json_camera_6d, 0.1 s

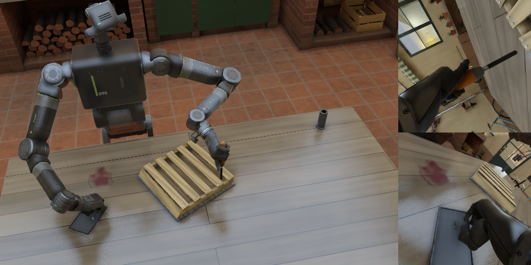R -442 337 1716, 4 70 71, 72 -51 47, 3, tips 17 34 107, 18 60 108, 6 44 74, -10 40 66, -21 39 59. L 142 98 1628, 94 33 5, 22 -73 65, 0, tips 65 -96 78, 21 -30 71, 6 -28 60, -11 -27 53, -28 -38 67. Base. Camera 1415, -4 -73 -68
{"right": {"position": [-0.442, 0.337, 1.716], "rotation": [-0.690, -0.496, 0.527, 0.723, -0.510, 0.467], "gripper": 0.003, "thumb": [0.017, 0.034, 0.107], "index": [0.018, 0.060, 0.108], "middle": [0.006, 0.044, 0.074], "ring": [-0.010, 0.040, 0.066], "little": [-0.021, 0.039, 0.059]}, "left": {"position": [0.142, 0.098, 1.628], "rotation": [-0.255, 0.601, 0.758, 0.218, -0.728, 0.650], "gripper": 0.000, "thumb": [0.065, -0.096, 0.078], "index": [0.021, -0.030, 0.071], "middle": [0.006, -0.028, 0.060], "ring": [-0.011, -0.027, 0.053], "little": [-0.028, -0.038, 0.067]}, "base": [0.000, 0.000, 0.000]}

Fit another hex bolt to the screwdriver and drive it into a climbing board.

{"right": {"position": [-0.442, 0.337, 1.716], "rotation": [-0.884, -0.315, 0.344, 0.466, -0.642, 0.609], "gripper": 0.003, "thumb": [0.017, 0.034, 0.107], "index": [0.018, 0.060, 0.108], "middle": [0.006, 0.044, 0.074], "ring": [-0.010, 0.040, 0.066], "little": [-0.021, 0.039, 0.059]}, "left": {"position": [0.141, 0.098, 1.627], "rotation": [-0.259, 0.600, 0.757, 0.218, -0.727, 0.651], "gripper": 0.000, "thumb": [0.064, -0.095, 0.080], "index": [0.022, -0.029, 0.067], "middle": [0.006, -0.031, 0.059], "ring": [-0.011, -0.028, 0.051], "little": [-0.028, -0.038, 0.066]}, "base": [0.000, 0.000, 0.000]}
